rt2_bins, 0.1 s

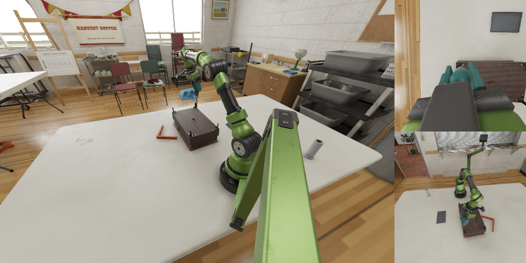R 383 -392 249, -19 -32 -93, -87 50 0, 39. Camera 16 421 561, 33 -73 -60, -91 -41 0

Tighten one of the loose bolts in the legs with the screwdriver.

0 128 128 128 128 128 128 255
